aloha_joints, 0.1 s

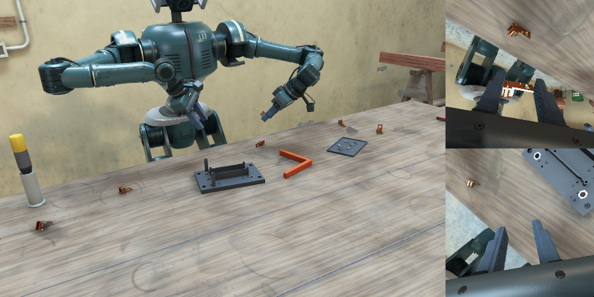R joints 89 48 -92 128 -86 60 35, 344 -55 161, 0 48 -87, 68 -64 -36, 34. L joints 64 59 -71 105 -61 95 79, 332 206 125, -53 -42 -74, 57 -82 6, 39. Torso joints 339. Base. Camera 1364 -434 529, -84 37 -40, 43 90 -6
[1.124, 1.032, -1.244, 1.825, -1.069, 1.662, 1.373, 0.36, 1.556, 0.844, -1.598, 2.234, -1.499, 1.049, 0.614, 0.31, 0.339, 0.000, 0.000, 0.000]

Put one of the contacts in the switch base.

[1.148, 0.937, -1.271, 1.779, -0.958, 1.617, 1.684, 0.27, 1.566, 0.731, -1.559, 2.236, -1.525, 0.992, 0.692, 0.31, 0.329, 0.000, 0.000, 0.000]
